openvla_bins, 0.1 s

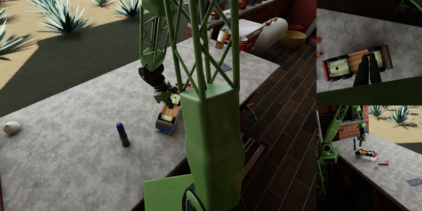R 75 14 759, 44 72 54, -36 69 -62, 6. Base. Head -8 48. Camera 739, 0 -67 -74

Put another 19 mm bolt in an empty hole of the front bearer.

128 128 128 128 128 128 0 128 128 128 128 128
